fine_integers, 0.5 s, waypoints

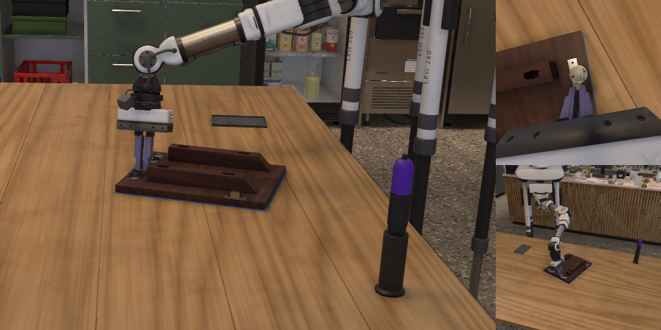R 904 123 31, 14 19 -97, 74 -68 -3, 6. Base. Camera 1620 1649 591, -51 -80 -31, -85 53 5
90443,12277,3057,-27544,-12054,-3109,606,0,0,0

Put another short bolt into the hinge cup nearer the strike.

90614,12098,2760,-27515,-12049,-3106,0,9,12,1
